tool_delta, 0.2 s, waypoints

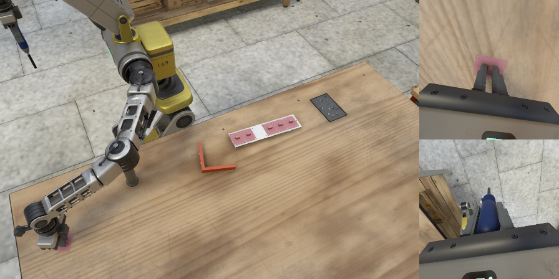R -746 810 1114, 0 100 0, -43 0 90, 32. L -487 1102 399, 0 100 0, 1 0 100, 12. Base. Camera 1876, 0 80 60, 100 0 0

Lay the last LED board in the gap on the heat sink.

R500500499500500500468 L500500500500500500488
